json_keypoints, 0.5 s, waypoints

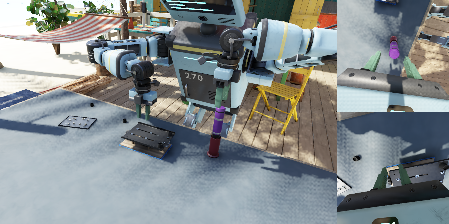R 403 -161 86, 1 0 -100, -6 100 0, 31. L 396 164 244, 1 0 -100, -100 0 -1, 64. Base. Camera 1109 324 566, -78 -40 -47, -47 88 4
{"right": {"points": [402.6, -161.7, 205.9, 404.9, -186.9, 85.9, 402.1, -135.6, 86.0]}, "left": {"points": [395.0, 164.4, 364.0, 353.7, 164.3, 243.8, 437.6, 164.1, 244.2]}, "base": [0.0, 0.0, 0.000]}

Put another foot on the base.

{"right": {"points": [379.4, -287.8, 177.3, 381.6, -315.4, 57.3, 379.0, -260.1, 57.3]}, "left": {"points": [394.8, 164.3, 364.1, 353.7, 164.3, 243.8, 437.6, 163.9, 244.4]}}
